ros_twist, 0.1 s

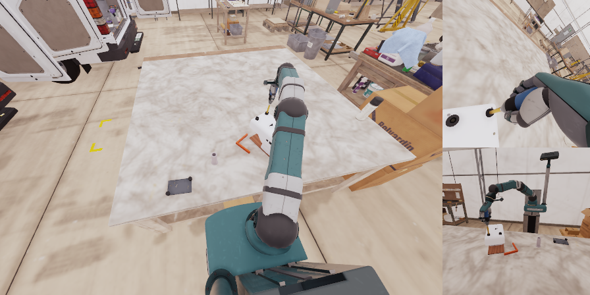R 765 -297 325, -9 -3 -100, 94 -32 -7, 28, tips 15 26 124, 24 68 125, 7 69 125. Base. Camera 13 160 896, 59 -10 -80, -17 -99 0

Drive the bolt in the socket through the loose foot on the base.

twist: {linear: {x: -0.001, y: 0.000, z: 0.009}, angular: {x: 0.00, y: 0.00, z: 0.00}}
gripper: {position: 0.013}
thumb: {thumb_x: 0.000, thumb_y: 0.000, thumb_z: 0.000}
index: {index_x: 0.000, index_y: 0.000, index_z: 0.000}
middle: {middle_x: 0.000, middle_y: 0.000, middle_z: 0.000}
cmd_vel: {linear: {x: 0.000, y: 0.000}, angular: {z: 0.00}}
